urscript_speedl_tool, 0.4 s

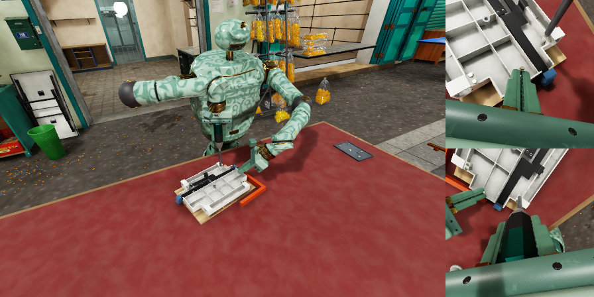R -35 409 698, 0 100 0, -99 0 10, 33. L 52 549 656, -73 68 7, 9 0 100, 2. Base. Camera 598, -3 55 83, 100 5 0

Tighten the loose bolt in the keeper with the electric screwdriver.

speedl(in_tool([-0.001, 0.000, 0.017, 0.00, 0.00, 0.00]), a=5) # right
rq_move(255) # right
speedl(in_tool([0.000, 0.000, 0.000, 0.00, 0.00, 0.00]), a=5) # left
rq_move(255) # left
set_base([0.000, 0.000, 0.000])
